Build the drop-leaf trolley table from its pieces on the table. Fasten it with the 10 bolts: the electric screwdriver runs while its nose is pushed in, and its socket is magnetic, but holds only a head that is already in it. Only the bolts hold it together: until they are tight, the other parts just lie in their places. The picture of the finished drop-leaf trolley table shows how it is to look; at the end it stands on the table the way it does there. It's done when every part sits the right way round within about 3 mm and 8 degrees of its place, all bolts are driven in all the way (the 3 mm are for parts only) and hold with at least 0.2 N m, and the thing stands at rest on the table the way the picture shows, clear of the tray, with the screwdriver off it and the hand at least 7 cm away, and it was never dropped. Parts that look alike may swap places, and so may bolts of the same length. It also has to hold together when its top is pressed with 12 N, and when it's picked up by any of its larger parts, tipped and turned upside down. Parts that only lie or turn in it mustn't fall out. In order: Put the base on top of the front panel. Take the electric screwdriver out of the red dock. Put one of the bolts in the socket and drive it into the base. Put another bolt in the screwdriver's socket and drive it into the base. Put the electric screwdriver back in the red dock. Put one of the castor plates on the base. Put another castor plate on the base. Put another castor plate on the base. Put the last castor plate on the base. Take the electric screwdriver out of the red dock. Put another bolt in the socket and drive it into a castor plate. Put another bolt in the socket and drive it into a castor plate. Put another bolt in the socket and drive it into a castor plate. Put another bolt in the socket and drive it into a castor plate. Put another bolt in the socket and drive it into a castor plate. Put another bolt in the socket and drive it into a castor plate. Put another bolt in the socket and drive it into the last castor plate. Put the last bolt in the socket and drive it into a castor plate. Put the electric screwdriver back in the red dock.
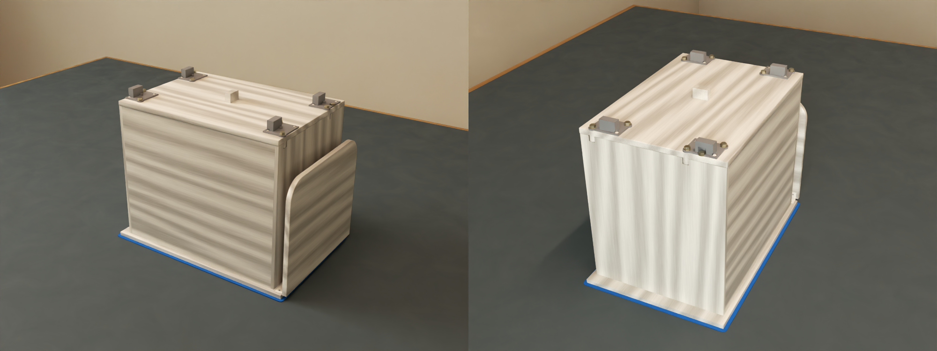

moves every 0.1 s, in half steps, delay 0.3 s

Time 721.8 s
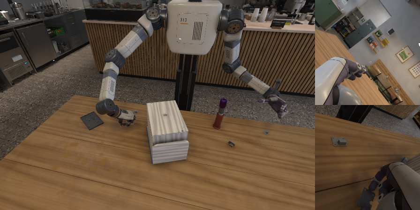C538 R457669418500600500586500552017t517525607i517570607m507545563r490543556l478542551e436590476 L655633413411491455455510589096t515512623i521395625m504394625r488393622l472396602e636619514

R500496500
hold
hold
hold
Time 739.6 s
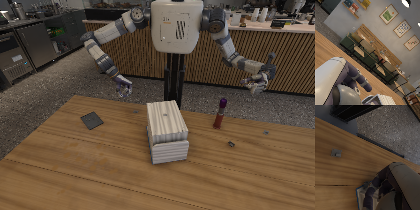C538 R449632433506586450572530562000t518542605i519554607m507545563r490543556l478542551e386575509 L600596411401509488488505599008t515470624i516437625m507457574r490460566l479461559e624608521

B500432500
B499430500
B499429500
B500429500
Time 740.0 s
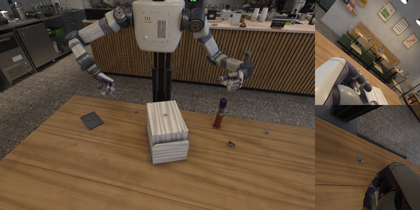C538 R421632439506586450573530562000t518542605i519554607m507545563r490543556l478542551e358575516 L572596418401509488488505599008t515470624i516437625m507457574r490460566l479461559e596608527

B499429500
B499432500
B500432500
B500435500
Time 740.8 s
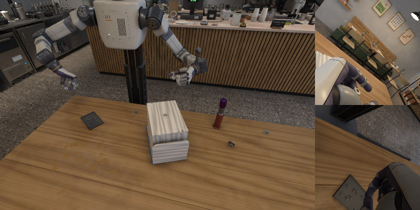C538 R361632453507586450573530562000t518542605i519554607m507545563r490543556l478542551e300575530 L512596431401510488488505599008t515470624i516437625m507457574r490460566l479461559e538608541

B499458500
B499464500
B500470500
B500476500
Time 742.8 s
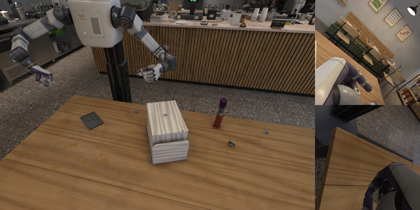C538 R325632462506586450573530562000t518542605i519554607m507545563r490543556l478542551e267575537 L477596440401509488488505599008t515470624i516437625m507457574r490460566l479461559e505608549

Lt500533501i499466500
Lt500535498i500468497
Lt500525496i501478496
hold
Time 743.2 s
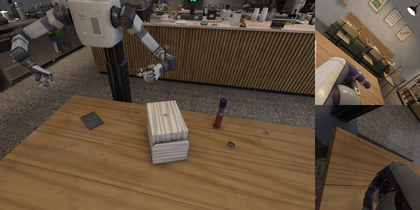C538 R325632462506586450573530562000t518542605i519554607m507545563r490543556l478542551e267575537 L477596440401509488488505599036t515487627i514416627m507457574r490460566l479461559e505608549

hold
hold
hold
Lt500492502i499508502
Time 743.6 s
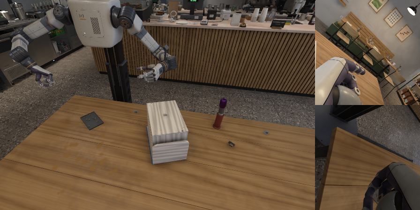C538 R325632462506586450573530562000t518542605i519554607m507545563r490543556l478542551e267575537 L477596440401509488488505599071t515511623i515395624m507457574r490460566l479461559e505608549

L504504505504496498500t500484501i499518498
L511512511507492495500t500484498i500517497
L519520518509486492500t500489495i500513491
L523528523513480490500t500491489i501511485
L528534525517474488500t501490485i500506490
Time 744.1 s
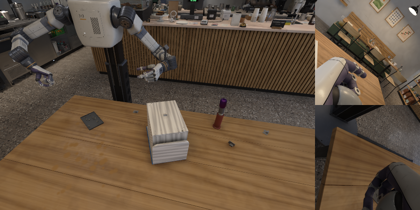C538 R325632462506586450573530562000t518542605i519554607m507545563r490543556l478542551e267575537 L478597441402511486486503599049t515498624i515411623m507457574r490460566l479461559e505607551

L533540525521472487500t500495491i501503493
L533542525522470484500t501495493i501501497
L531542522522470484500t500496500i501504499r500500499
L528542519522470484500t500490499i501509498m500500497r500500497l500500498
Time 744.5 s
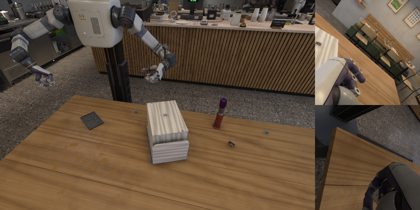C538 R325632462507586450573530562000t518542605i519554607m507545563r490543556l478542551e267575537 L483604445406521472470494595032t516486610i515421610m507457574r490460566l479461559e503602561

L526542515522470484500t501485496i502514495l501500497e500468535
L523542512522470484500t500502497i499497499m500500501r500500501l500500501e485488526
L519540509520470485500t500507499l500500502e468512516
L518540506522470484500r500500502l500500502e455532506
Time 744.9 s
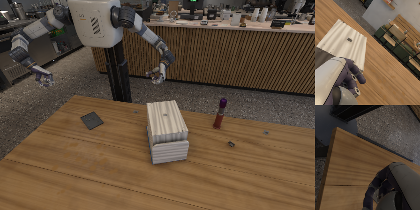C538 R325632462507586450573530562000t518542605i519554607m507545563r490543556l478542551e267575537 L489613448417536458450484585019t516477608i517430606m507457572r490460564l479461558e504595571

L514542503522470484500
L513542499522470484500t500501500
L509542496521470482500
L508542492523470482500e454548474
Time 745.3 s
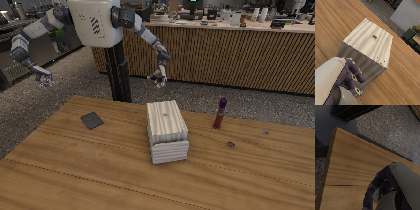C538 R325632462506586450573530562000t518542605i519554607m507545563r490543556l478542551e267575537 L494622449431551448432479570029t516483607i516422607m507457574r490460566l479461560e496599573

L503542488523470483500e470542465
L502542480522470484500e481540456
L499540472522470484500e486540447
L497540467522470484500e492540436
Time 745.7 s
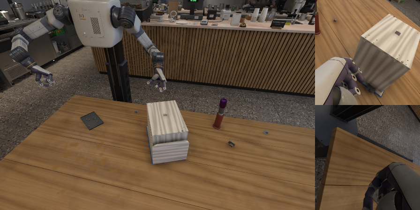C538 R325632462506586450573530562000t518542605i519554607m507545563r490543556l478542551e267575537 L496631448449566445417478551029t516484607i516422607m507457574r490460566l479461560e487608568

L497540462521470482500e495538426
L496542460523470482500
L495542459523470483500e471544412
L493542459522470484500
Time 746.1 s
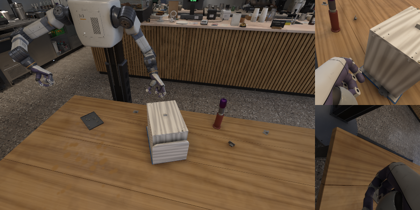C538 R325632462506586450573530562000t518542605i519554607m507545563r490543556l478542551e267575537 L496640441468578446406482529029t516484607i516422607m507457574r490460566l479461560e485616556

L492544460522470484500
L492544460522470484500e477524410
L493542464522472484500e497512412
L498538470518476486500
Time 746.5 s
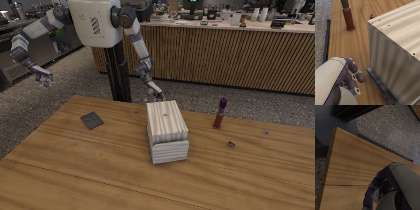C538 R325632462506586450573530562000t518542605i519554607m507545563r490543556l478542551e267575537 L496649434488588454401490507029t516484607i516422607m507457574r490460566l479461560e478624539

L499538477513482490500
L500540480508488494500e489504463
L501544482504496498500
L503544486
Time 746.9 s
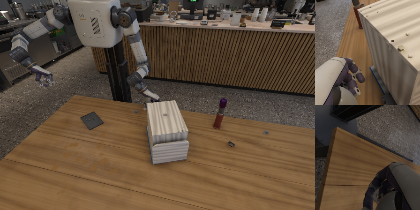C538 R326632462506586450573530562000t518542605i519554607m507545563r490543556l478542551e267575537 L495657428503593465401500489029t516484607i516422607m507457574r490460566l479461560e476626524

L502538488
L501524493
hold
hold
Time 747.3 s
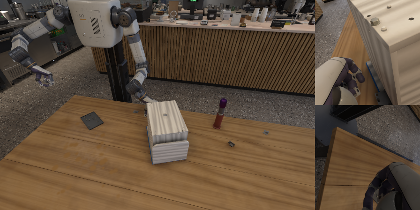C538 R325632462506586450573530562000t518542605i519554607m507545563r490543556l478542551e267575537 L496665425505594466401501487029t516484607i516422607m507457574r490460566l479461560e475627521

hold
hold
hold
hold
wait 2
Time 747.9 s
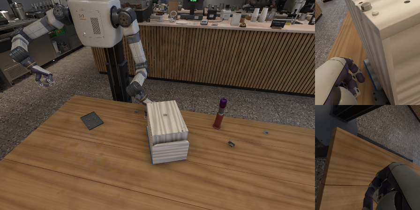C538 R325632462506586450573530562000t518542605i519554607m507545563r490543556l478542551e267575537 L496667424505594466401500487029t516484607i516422607m507457574r490460566l479461560e474627521

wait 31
L500512496
L502526490500498500500
L503534486
L503534486501498502500
L502528488
L501522493
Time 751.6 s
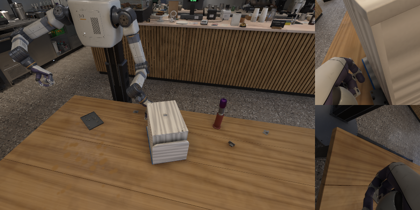C538 R325632462506586450573530562000t518542605i519554607m507545563r490543556l478542551e267575537 L496671423505594466401500487029t516484607i516422607m507457574r490460566l479461560e473627519

L500516496
L500516496
L500510496
hold
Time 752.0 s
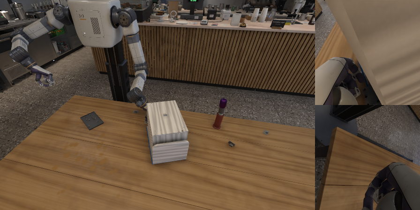C538 R325632462506586450573530562000t518542605i519554607m507545563r490543556l478542551e267575537 L497676421504594467401500486029t516484607i516422607m507457574r490460566l479461560e473627517

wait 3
Lt500497499i500503500
Lm500500499
Lt501493499i501506499m500500497r500499498l500500498
Lt501490498i502509497r500500497l501500497
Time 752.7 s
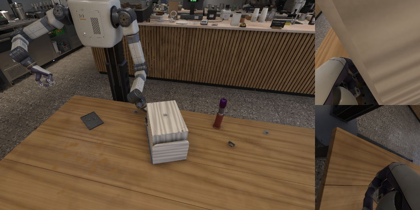C538 R325632462506586450573530562000t518542605i519554607m507545563r490543556l478542551e267575537 L497677420504594467401500486029t516483607i516422607m507457574r490460566l479461560e472627516

Lt501494499i501506498m500500497r500500497
Lt501494499i501506499m500500497r500500497l501499497
Lt500495499m500500497r500500497
Lm500500497r500500497l500500498
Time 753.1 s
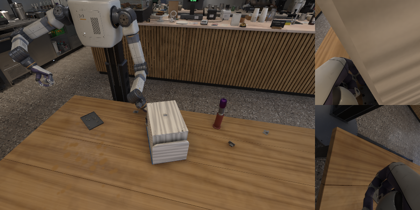C538 R325632462506586450573530562000t518542605i519554607m507545563r490543556l478542551e267575537 L497677420504594467401500486017t517475605i517430605m507457572r490460564l479461557e472627516

Lt500493498i501506499m500500497r500500497l500500498
L500502500i501507498m500500497l500500498
Lt501491497i501509498m500500497r500499497l500499498
Lm500500497l500499498
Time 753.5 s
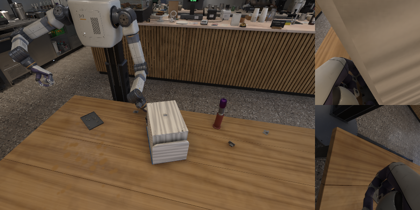C538 R325632462506586450573530562000t518542605i519554607m507545563r490543556l478542551e267575537 L497677420504594467401500486016t517475606i517430606m507456568r490460560l479460555e472627516

Lm500499498
Lm500499498r499499499l500499499
Lm500499499l500499499
Lr499499499
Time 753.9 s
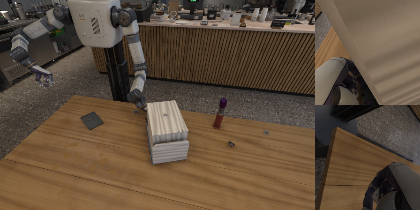C538 R325632462506586450573530562000t518542605i519554607m507545563r490543556l478542551e267575537 L497677420505594467401500486016t517475606i517431607m507456564r491459557l479459552e472627516

Lr500498499
hold
L498500501
L499492503
L499482507t500491497e508498509
L499472513
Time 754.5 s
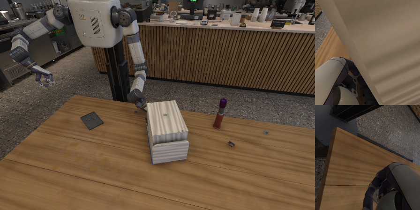C538 R325632462506586450573530562000t518542605i519554607m507545563r490543556l478542551e267575537 L497677420505594467401500486017t517475606i517431607m507455563r490457556l478458551e472627516

L498464520
L495458528
L494460531
L495466528
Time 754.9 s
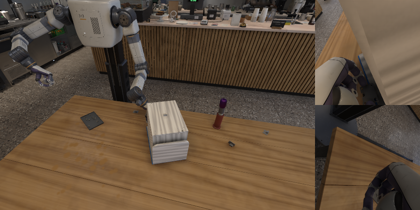C538 R325632462506586450573530562000t518542605i519554607m507545563r490543556l478542551e267575537 L496672423504594467401500486017t517474606i517431608m507455563r490457556l478458551e474627519

L498478520
L498490512
hold
Li501509496
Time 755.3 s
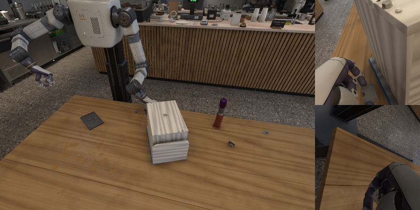C538 R325632462507586450573530562000t518542605i519554607m507545563r490543556l478542551e267575537 L495665429504594467401500486017t517474606i517431608m507455563r490457556l478458551e474627524

hold
hold
hold
hold
Li502509496
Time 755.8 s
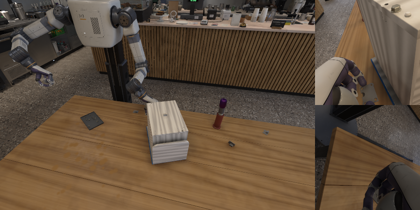C538 R325632462506586450573530562000t518542605i519554607m507545563r490543556l478542551e267575537 L495665429504594467401500486017t517474607i517431607m507455563r490457556l478458551e474627525

hold
hold
hold
hold
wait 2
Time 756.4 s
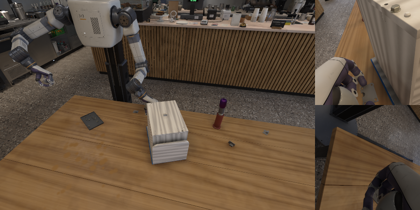C538 R325632462506586450573530562000t518542605i519554607m507545563r490543556l478542551e267575537 L495665429504594467401500486017t517474607i518431607m507455563r490457556l478458551e474627525

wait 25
Rt501505499i501496500
Rt501495510i498508512m500500502
Rt497475519i496531519m500499505r500498502l500499501
Rt497454517i496547514m500501507r500499504l500500503
Rt496454508i498542503m500500506r500499505l501498506
Rt500469500i500523497m499500506r500499504l501497505
Rt500486498r500500502l501498505
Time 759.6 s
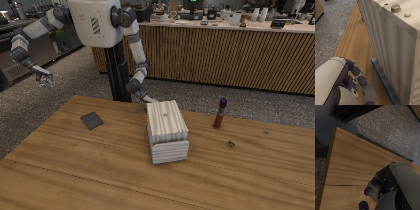C538 R325632462506586450573530562029t516520624i515583626m507544567r490542558l478541552e267575537 L495665429504594467401500486017t517474607i518431607m507455563r490457556l478458551e474627525

Rt500494499m500499503r500500502l500499503
Rr500500502
Rt500499500r500500502l500500501
Rr500500502
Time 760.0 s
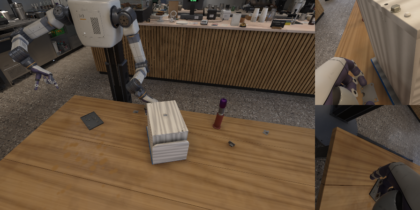C538 R325632462506586450573530562071t515488623i515605623m506544574r490541562l479539559e267575537 L495665429504594467401500486017t517474607i518431607m507455563r490457556l478458551e474627525

Rr500500502
hold
Rr500499501
Rr500499501
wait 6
R502500499t500509501i500488502 L498498501
R505498496503504497500t500514502i500482502 L491496508499502507500e508498509
R509494492506510493500t500514501i500483501 L479492518499502513500e520494517
R516490487509516490500i500488500 L466486528498502520500e524492527
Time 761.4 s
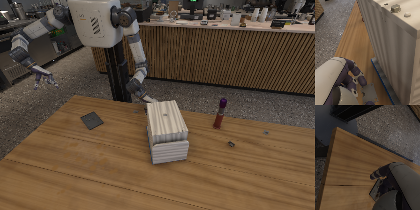C538 R325632462506586450573530562071t515488623i515605624m506544574r490540566l479539559e267575537 L495665429504594467401500486017t517474607i518431607m507455563r490457556l478458551e474627525

R524488479512522486500i500488500 L454482535497504528500
R528486475513526484500t500503498i500488500 L445478539496504532500e502496540
R529484472514530481500t500509500i500488500 L439476541496504536500e513492540
R531484471515530478500t500512500i500488500 L435474541497504538500
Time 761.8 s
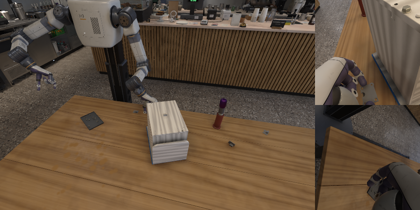C538 R328631460507588454579524557045t515504625i515585625m506544574r490540566l479539559e268577535 L490662433494594465401489487017t517474607i518431607m507455563r490457556l478458551e477626530

R534484472517530478500t500511500i500489500 L434474539497506538500e511492537
R534484472516530480500t500510500i500495500 L432472535497506538500e514490533
R532484473516532480500t500510500i500496500 L435472532497504538500e511490530
R532484473516532480500t500511500 L438474529497504538500e514488529
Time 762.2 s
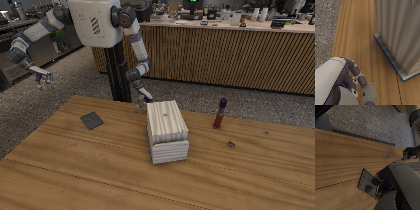C538 R334628455511592461591507541029t515513625i515569626m507543574r490540566l479539559e270580530 L476657441471588463407465491017t517474607i518431607m507455563r490457556l478458551e478625538

R532486473515530478500t500505500 L441474525497506538500t501491497e512490528
R531486471515530478500t500504499i501494499m500500499r500500499 L443474520495506539500e511490526
R531486471515530478500t501508498i502489497m500500497r500500497l501501498 L444476517495504539500e517488523
R531484471516532480500t501513496i502486495 L446478516497504538500
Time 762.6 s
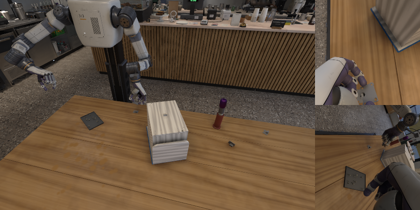C538 R341624450516594469597490521014t515525625i515564626m507543574r490540566l479539559e273583527 L463651447448577462418442495017t517474607i518431607m507455563r490457556l478458551e480622544

R532484473516532480500t501511497m500500497r500500497l501500497 L449478518496504536500e499492524
R532484473516530480500i500495498m500500497r500500497l500500498 L448476516494506537500i501509496e511488526
R530486474516530480500t500502500i500500501m500500497r500500497l500500498 L447476518497506538500i501510496e515486524
R529486472516530480500t500501500i500501501m500500497r500500497l500500498 L450476515497506538500
